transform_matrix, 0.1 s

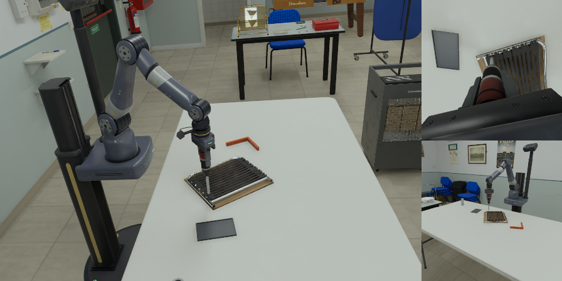R 466 -164 201, -1 -1 -100, -58 82 0, 37. Base. Camera 680 -1421 986, -13 87 -48, 99 9 -10
matrix: -0.816 -0.577 -0.008 0.466 -0.577 0.816 -0.005 -0.164 0.010 0.000 -1.000 0.201; gripper: 0.037
base: 0.000 0.000 0.000

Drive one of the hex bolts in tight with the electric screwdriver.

matrix: -0.816 -0.578 -0.008 0.465 -0.578 0.816 -0.005 -0.164 0.009 0.000 -1.000 0.202; gripper: 0.000
